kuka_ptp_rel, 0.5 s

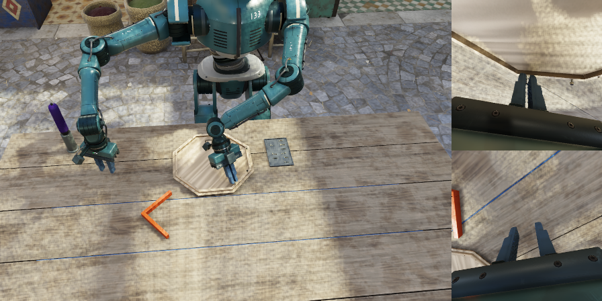R joints 82 65 -97 71 -88 76 26, 487 -493 112, 0 0 -100, -35 -94 0, 30. L joints 77 -10 -114 64 -124 78 -61, 520 -52 39, 47 27 -84, -52 85 -2, 6. Torso joints 397. Base. Camera 1289 -153 1064, -66 6 -75, 9 100 0

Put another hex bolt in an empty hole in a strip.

L: PTP_REL {A1 -0.33, A2 -0.12, A3 -0.23, A4 -0.28, A5 -0.18, A6 -0.24, A7 0.12}
L: GRIP(0.0)
